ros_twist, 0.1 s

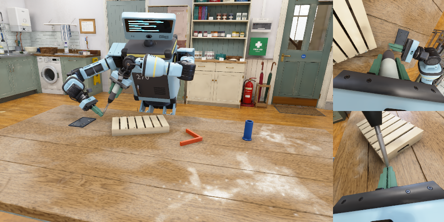R 498 -180 60, -1 78 -62, 100 1 0, 2. L 500 -90 192, 0 -51 -86, 1 -86 51, 35. Base. Camera 1623 489 491, -93 -22 -31, -24 97 2

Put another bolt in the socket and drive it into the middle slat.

right_twist: {linear: {x: 0.000, y: 0.000, z: 0.000}, angular: {x: 0.00, y: 0.00, z: 0.00}}
right_gripper: {position: 0.000}
left_twist: {linear: {x: -0.001, y: -0.006, z: -0.010}, angular: {x: 0.00, y: 0.00, z: 0.00}}
left_gripper: {position: 0.025}
cmd_vel: {linear: {x: 0.000, y: 0.000}, angular: {z: 0.00}}
